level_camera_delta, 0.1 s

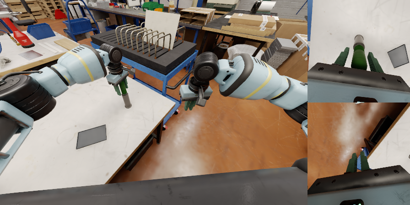R 163 380 296, 0 100 0, -100 0 -8, 12. L -182 405 447, 1 100 0, -43 1 -90, 56. Base. Camera 551, 0 76 65, 100 0 0

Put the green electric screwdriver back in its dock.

R500500500 L501501500500500500499 B500500500
